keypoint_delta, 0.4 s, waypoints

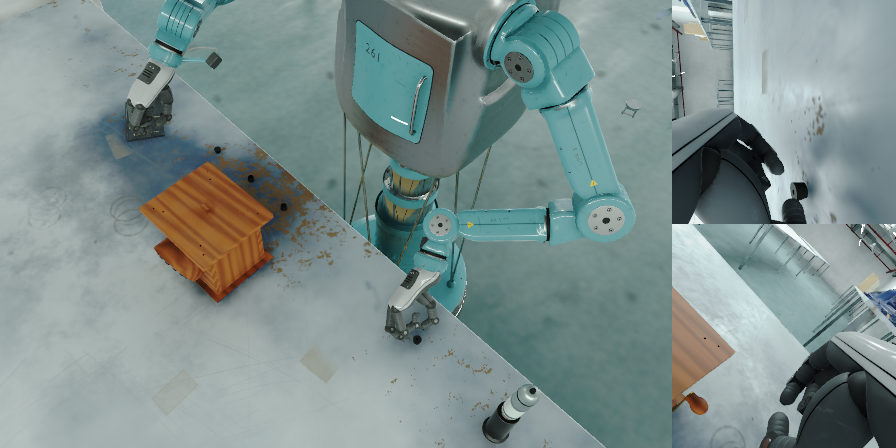R -358 801 820, -11 98 -15, -59 -18 -78, 3, tips 18 34 107, 18 60 108, 6 44 74. L 167 1026 485, 29 75 -60, 89 3 46, 16, tips 17 -25 107, 17 -68 108, 6 -43 74. Base. Camera 1042, 1 80 59, 100 -1 0

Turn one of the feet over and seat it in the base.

R500500500497499497503501504t500500500i500500500m500500500 L505517489496500498504500502t500498499i500503499m500500499
